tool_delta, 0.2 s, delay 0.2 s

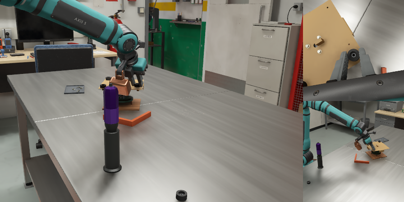R -53 281 1167, 20 82 54, 94 0 -35, 23. Base. Camera 398, 1 29 96, 100 -2 0

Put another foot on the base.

R498502505500500500477 B500500500
